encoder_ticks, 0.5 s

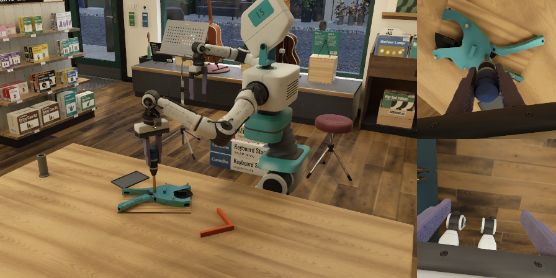R joints 103 18 -83 81 -79 102 -115, 485 -65 253, 0 0 -100, -1 -100 0, 128. L joints -23 75 52 84 72 -116 -48, 287 651 177, 0 0 -100, 48 88 0, 35. Torso joints 310. Base. Camera -594 1847 868, 43 -82 -37, -88 -47 1
3220,2257,1098,2971,1147,3211,739,128,1788,2903,2635,3005,2866,730,1500,35,310,0,0,2048

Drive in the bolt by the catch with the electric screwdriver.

3220,2253,1098,2966,1146,3212,738,128,1785,2895,2630,3004,2864,741,1497,25,310,0,0,2048
